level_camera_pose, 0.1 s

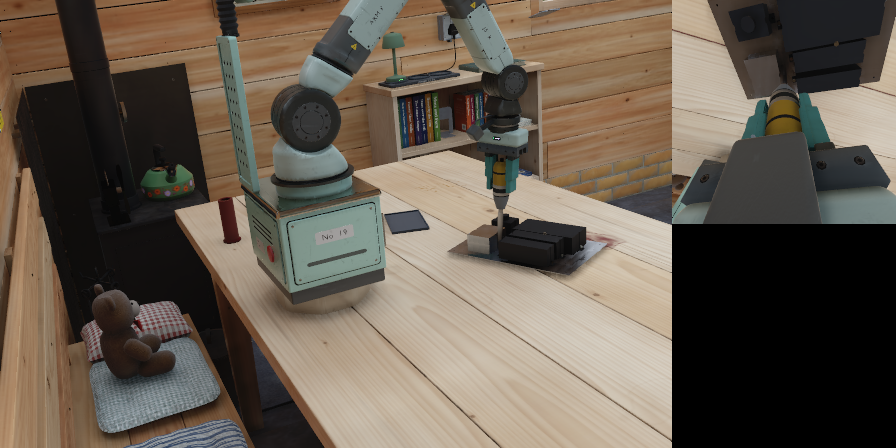R 306 461 1472, -6 100 3, 74 6 -67, 36. Camera 622, -4 33 94, 99 11 0
R577615618494600503574506433036

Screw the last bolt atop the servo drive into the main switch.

R576616618494600504574507433000
